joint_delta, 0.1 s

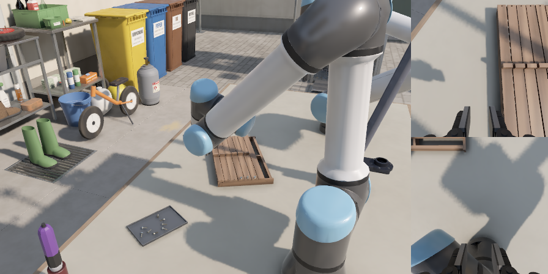R joints -18 -56 131 74 90 -45, 220 -330 1023, -1 0 -100, 45 -89 -1, 30. L joints 12 6 131 153 71 131, 472 113 867, 18 -37 -91, -90 -45 0, 22. Camera 72 1046 1454, 34 -82 -47, -93 -38 -2

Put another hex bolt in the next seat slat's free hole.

R503501500501501502500 L387476568544406402500
